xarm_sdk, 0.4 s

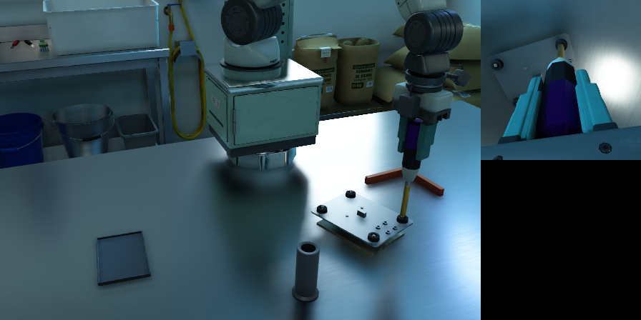R 467 124 960, 0 0 -100, 97 24 0, 32. Camera 1160 -483 1364, -84 30 -44, 34 94 -1
arm.set_servo_cartesian([466.7, 124.1, 960.4, 179.9, -0.1, 103.8])
arm.set_gripper_position(292)

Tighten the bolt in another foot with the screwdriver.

arm.set_servo_cartesian([468.7, 124.5, 960.4, 180.0, -0.2, 103.8])
arm.set_gripper_position(0)
